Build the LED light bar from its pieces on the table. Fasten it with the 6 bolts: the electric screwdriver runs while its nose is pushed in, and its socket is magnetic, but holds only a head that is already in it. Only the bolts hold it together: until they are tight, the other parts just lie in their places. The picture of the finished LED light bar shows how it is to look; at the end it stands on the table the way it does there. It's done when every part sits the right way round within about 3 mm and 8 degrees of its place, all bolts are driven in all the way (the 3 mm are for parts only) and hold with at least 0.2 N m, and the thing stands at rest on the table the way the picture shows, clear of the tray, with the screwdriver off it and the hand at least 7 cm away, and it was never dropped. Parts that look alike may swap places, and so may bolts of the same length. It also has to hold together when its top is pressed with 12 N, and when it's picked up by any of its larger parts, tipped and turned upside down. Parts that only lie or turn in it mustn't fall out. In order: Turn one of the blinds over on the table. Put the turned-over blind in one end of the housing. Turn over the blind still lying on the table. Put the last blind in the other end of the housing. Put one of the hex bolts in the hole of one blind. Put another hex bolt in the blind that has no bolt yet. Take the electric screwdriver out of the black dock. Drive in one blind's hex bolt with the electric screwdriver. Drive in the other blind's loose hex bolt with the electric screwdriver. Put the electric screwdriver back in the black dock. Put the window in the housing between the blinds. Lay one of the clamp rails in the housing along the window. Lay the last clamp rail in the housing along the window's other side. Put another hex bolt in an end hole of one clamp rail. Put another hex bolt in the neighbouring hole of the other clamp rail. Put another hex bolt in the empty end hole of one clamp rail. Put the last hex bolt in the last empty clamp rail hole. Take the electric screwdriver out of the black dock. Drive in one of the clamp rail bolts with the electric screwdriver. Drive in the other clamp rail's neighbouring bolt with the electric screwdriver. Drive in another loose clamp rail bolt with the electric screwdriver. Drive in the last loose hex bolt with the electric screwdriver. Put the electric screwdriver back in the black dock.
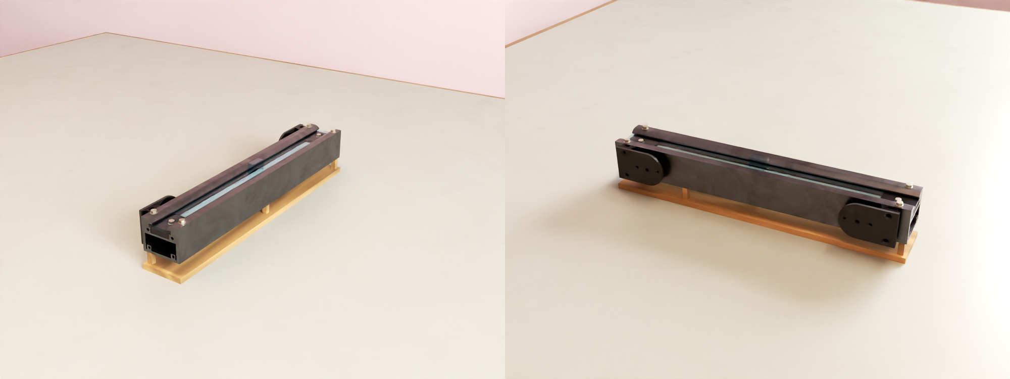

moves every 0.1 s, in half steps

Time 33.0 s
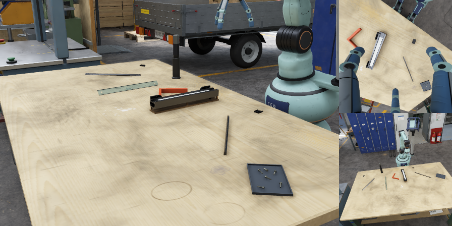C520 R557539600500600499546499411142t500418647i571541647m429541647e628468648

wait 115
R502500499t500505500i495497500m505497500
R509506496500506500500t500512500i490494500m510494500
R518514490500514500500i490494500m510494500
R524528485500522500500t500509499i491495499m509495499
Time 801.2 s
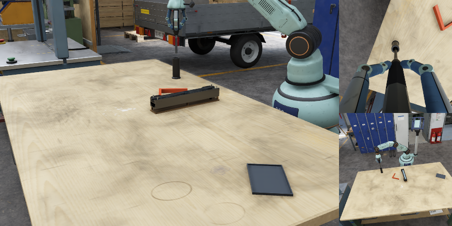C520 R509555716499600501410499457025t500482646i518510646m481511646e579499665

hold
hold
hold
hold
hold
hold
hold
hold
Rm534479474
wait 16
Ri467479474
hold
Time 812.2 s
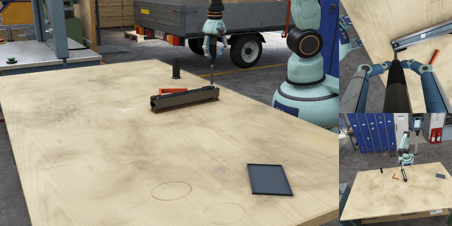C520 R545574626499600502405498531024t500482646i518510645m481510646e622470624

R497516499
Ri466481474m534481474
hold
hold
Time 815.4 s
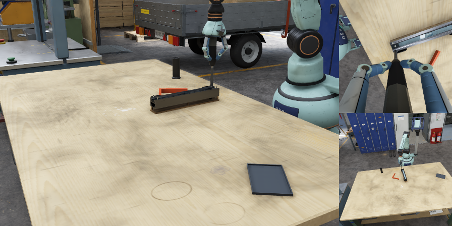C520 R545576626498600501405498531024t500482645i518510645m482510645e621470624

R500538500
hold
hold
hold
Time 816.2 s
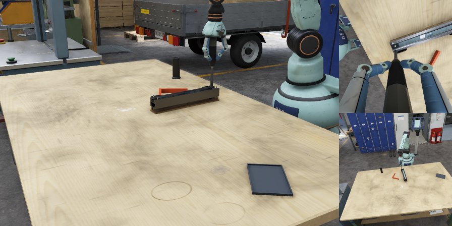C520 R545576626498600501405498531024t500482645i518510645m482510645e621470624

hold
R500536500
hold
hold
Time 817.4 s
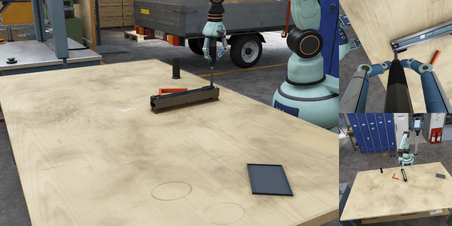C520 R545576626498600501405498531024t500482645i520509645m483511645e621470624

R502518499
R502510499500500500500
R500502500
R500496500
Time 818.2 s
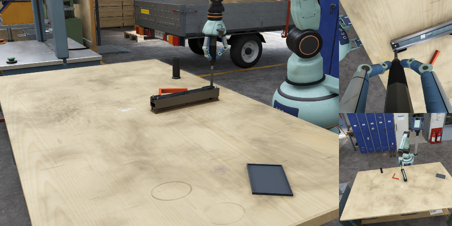C520 R545575626498600501405498531024t500482645i520509646m483511645e622470624

R517498473520500511500
R522500464527500517500
R523504462529500518500
R523506462529500518500
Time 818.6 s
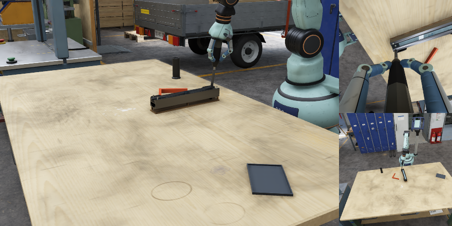C520 R549575620488597520406482529024t500482645i520509646m483511645e628468625

R522508464529500518500
R515506474522500515500
R508500488510500509500
R502490499501500502500
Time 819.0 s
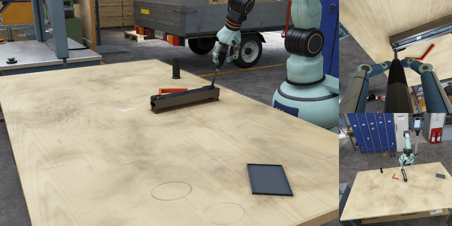C520 R552576615478591534408469525024t500482645i520509646m483510645e628468626

R498480505497500497500
R498480505497500497500
hold
hold
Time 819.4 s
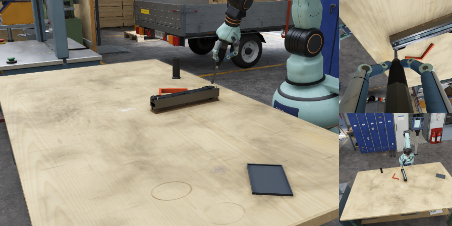C520 R552574615479592533408470525024t500482645i520509646m483510645e630468626

hold
hold
hold
hold
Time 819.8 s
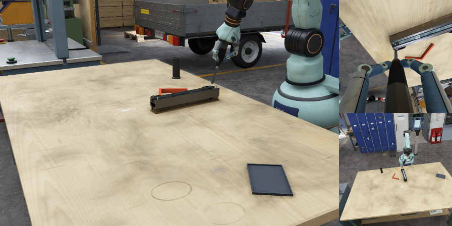C520 R552574615479592533408470525024t500482645i520509646m483510645e630468626

hold
Ri464482473
hold
hold
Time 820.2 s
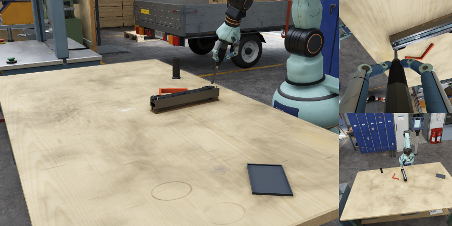C520 R552574615479592533408470525024t500482645i520509646m483510645e630468626

hold
hold
hold
hold
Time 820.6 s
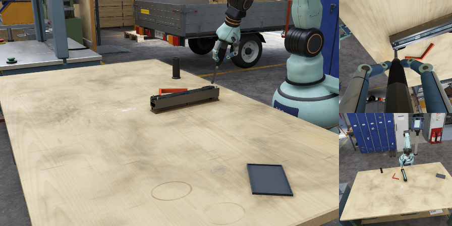C520 R552574615479592533408470525024t500482645i520509646m483510645e630468626

hold
hold
hold
hold
hold
hold
hold
hold
hold
hold
hold
hold
Rm533482475
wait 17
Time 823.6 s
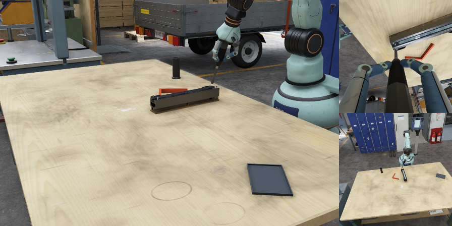C520 R552574615479592533408470525024t500482645i520509646m483511645e630468626

R499496503496506500500
R499494509489516500500
R501492513483530501500
R499490513476542500500
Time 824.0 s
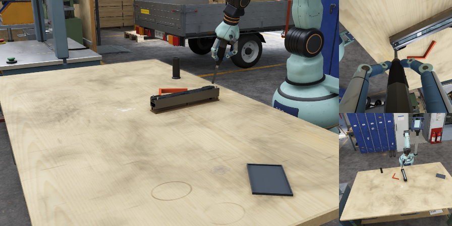C520 R552573617483594528412473538024t500482645i520509646m483511645e631468626

R498488516471548499500
R500486520471552497500
R500488520474552496500
R499492518475552493500
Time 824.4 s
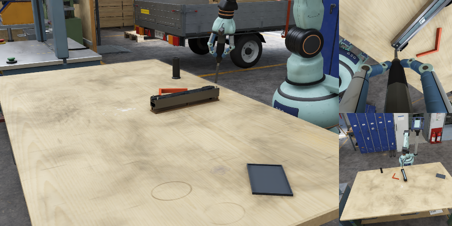C520 R552571620491599514430484569024t500482645i520509646m483511645e632468625

R497496514479544492500
R498500512486534493500
R501500506494520496500
hold
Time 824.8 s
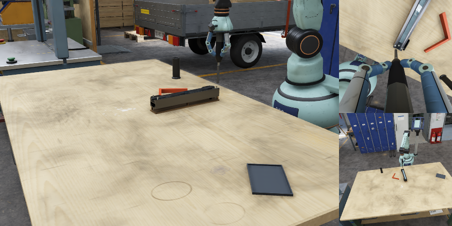C520 R552571622499600502453498588024t500482645i520509646m483511645e629468624

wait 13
Rt501527484
hold
hold
hold
Ri464482472
hold
hold
Rt501527484
Rt501527484
Rt501527484
R499498498t501527484
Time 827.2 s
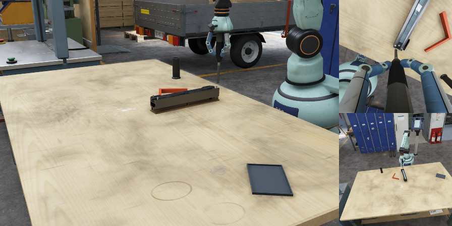C520 R552571622499600502454498589024t500482645i520509646m483511645e629468624

R498500494t501527484
R494500492t501527484
R493502488497500499500t501527484
R492502486t501527484
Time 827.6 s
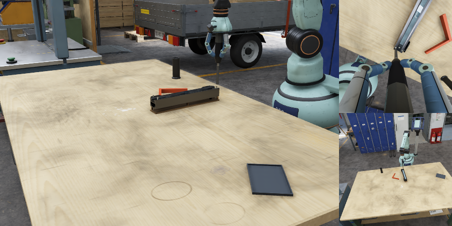C520 R550571620500600501454499589024t500482645i520509646m483511645e628469624

R493504488t501527484
R495504489t501527484
R498504494t501527484
Rt501527484
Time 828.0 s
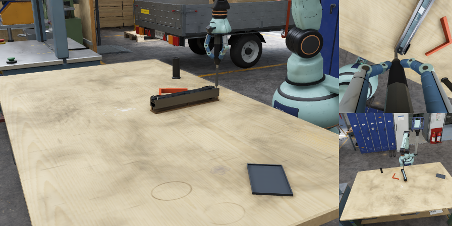C520 R550572618500600501454499589024t500482645i520509646m483511645e626469624

R501502502t501527484
R501502502t501527484
R501502502t501527484
R500504500t501527484
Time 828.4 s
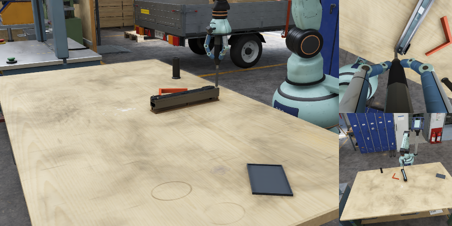C520 R550573619500600501454499589024t500482645i520509646m483511645e626469624

R500506500t501527484
R500508500t501527484
R500508500t501527484
R500508500t501527484
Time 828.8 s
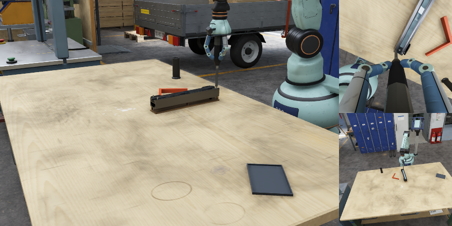C520 R550573619500600501454499589024t500482645i520509646m483511645e625469624

R502510499t501527484i464481472
R502510499t501526484
R502510499t501526484
R499512498t501526484
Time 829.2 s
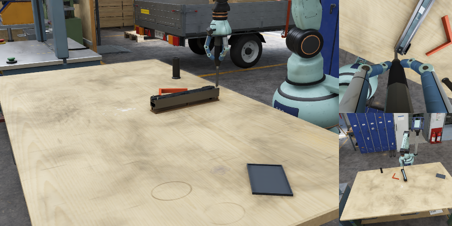C520 R550574619500600501454499589024t500483645i520509646m483511645e625469624

R497514499t501526484
R498514501t501526484
Rt501526484
Rt501526484
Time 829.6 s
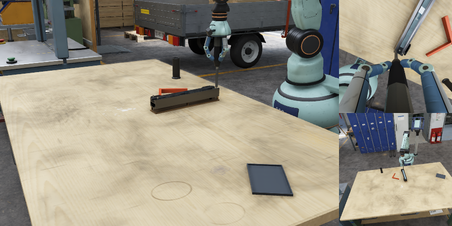C520 R549575619500600501454499589024t500483645i520509646m483511645e624469624

Rt501526484
Rt501526484
Rt501526484
Rt501526484
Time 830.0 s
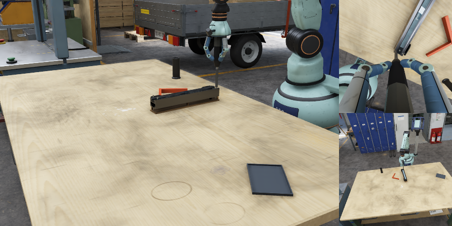C520 R549575619500600501454499589024t500483645i520509646m483511645e624469624

Rt501526484
R500510500t501526484
R500512500t501526484
Rt501526484
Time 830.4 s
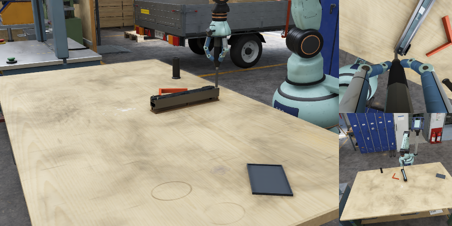C520 R549575619500600501454499589024t500483645i520509646m483511645e624469624

Rt501526484
Rt501526484
Rt501526484
Rt501526484
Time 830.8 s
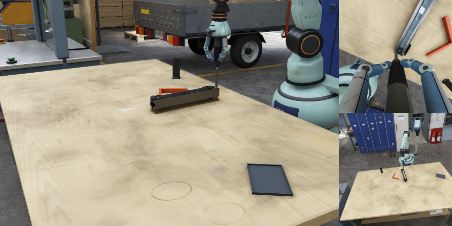C520 R549575619500600501454499589024t500483645i520509646m483511645e624469624

Rt501526484
Rt501526484m533482475
R500512500t501526484
R500516500t501526484
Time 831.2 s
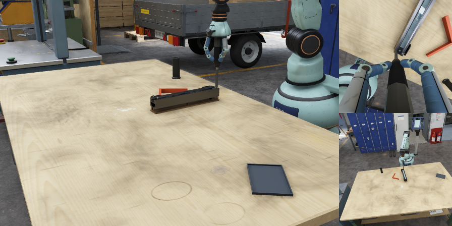C520 R549575619500600501454499589024t500483645i520509646m483511645e624469624

R501520502t501526484
R500524500t500527483i464482474m532480475
R500528500
R500532500
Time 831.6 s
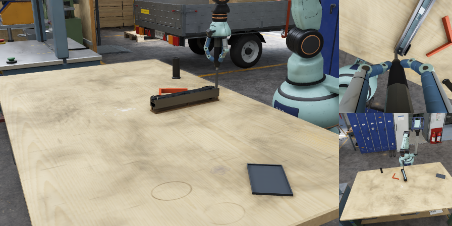C520 R549575619500600501454499589023t500483645i520509646m483511645e624469624

R501534502
R501536502
R501538502
hold
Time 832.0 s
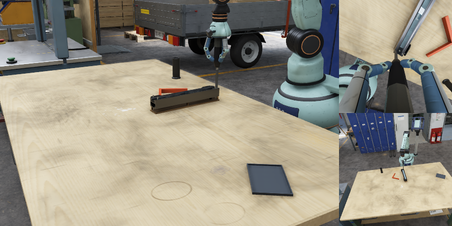C520 R550576619499600500454499589023t500483645i520509645m483510645e624469624

hold
R500538500
hold
hold
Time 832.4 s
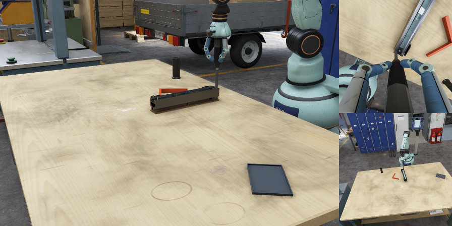C520 R550576619499600501454499589023t500483645i519509645m483510645e624469624

hold
R501536502
R503536501
hold
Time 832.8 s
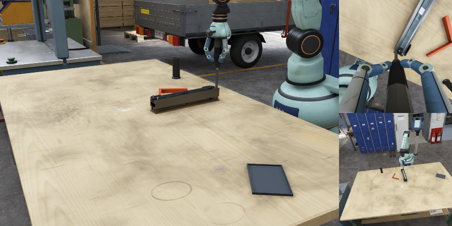C520 R550576619499600501454499589023t500483645i520509645m483510645e624469624

hold
R501538502
hold
hold
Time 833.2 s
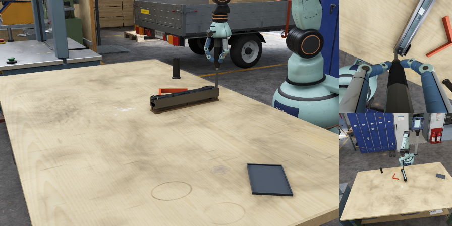C520 R550576619499600500454499589023t500483645i520509645m483510645e624469624

hold
hold
hold
hold
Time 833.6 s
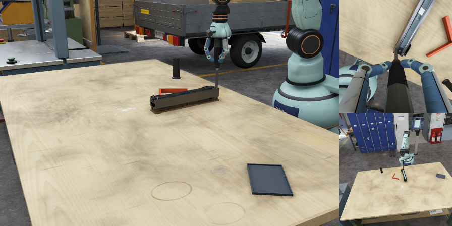C520 R550576619499600500454499589023t500483645i520509645m483510645e624469624

hold
hold
hold
hold
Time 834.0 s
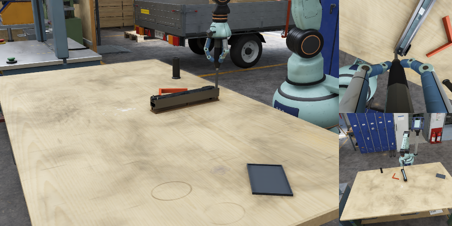C520 R550576619499600501454499589023t500483645i520509645m483510645e624469624

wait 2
R500528500
R500516500
R503508501
R503502501
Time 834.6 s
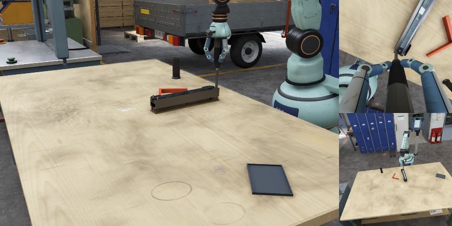C520 R550576619500600501454499589023t500483645i520509646m483510645e624469624

R501496502
R500496500
R500498500
R501498502
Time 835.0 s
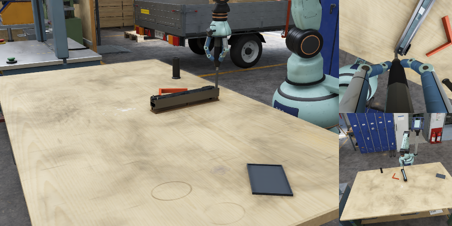C520 R550575619500600501454499589024t500483645i520509646m483511645e625469624

R489496496505500491500
R477496486514500481500
R464498478517500473500
R460500478519502468500
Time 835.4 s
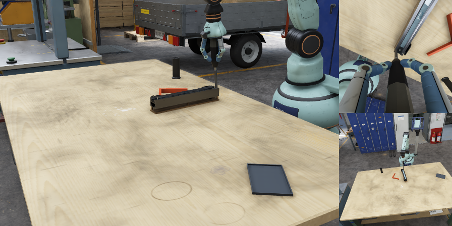C520 R546575616512599508454498589024t500483645i520509646m483510645e614472622

R461504480519502468500
R464512476520500470500
R474508481514500477500i464481473
R487500490506500489500m532481475
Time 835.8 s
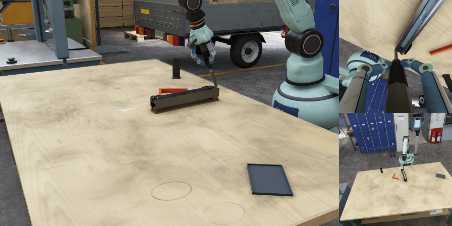C520 R539576612533592521454497589024t500483645i520509646m483510645e594481617

R500490500500500500500
R506484504498500505500
R506486504498500505500
R503492501
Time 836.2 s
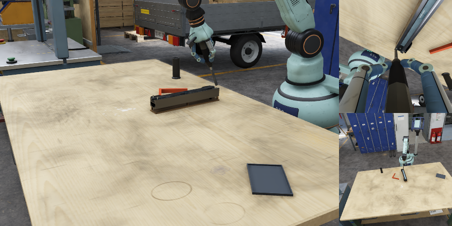C520 R539574612532593520454496589024t500483645i520509646m483510645e596480617

R500498500498500501500
hold
hold
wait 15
Rm532482475
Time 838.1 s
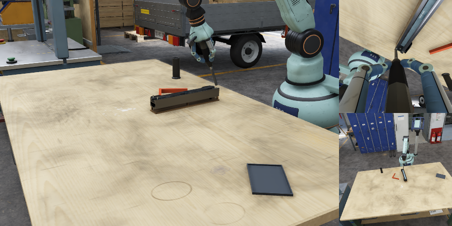C520 R539574612532593520454497589024t500483645i520509646m483510645e596480617

hold
Rt500527484
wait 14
Rm532481475
hold
hold
hold
hold
hold
R497498497501502502500
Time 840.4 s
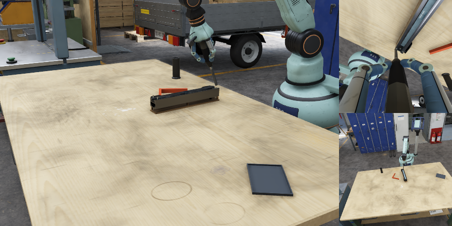C520 R539574612532593520454497589024t500483645i520509646m483510645e596480617

R488496492502508506500
R478496484502518510500
R466494476502528514500
R453490468503536518500
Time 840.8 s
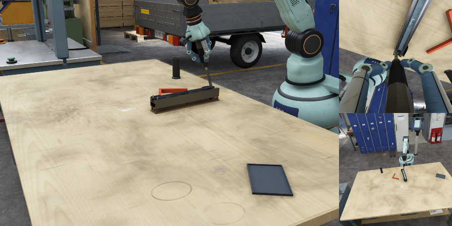C520 R533573608527595517469492595024t500483645i520509646m483510645e595481617

R444486461502538519500
R436484453502538519500
R429482446501538517500
R423482442499538518500
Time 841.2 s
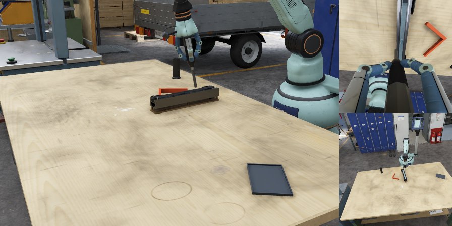C520 R518569597518598511499489599024t500482645i520509646m483510645e588486614

R415484443497540519500
R416488447496540517500
R426494454496538517500m532482475
R436498458496540517500
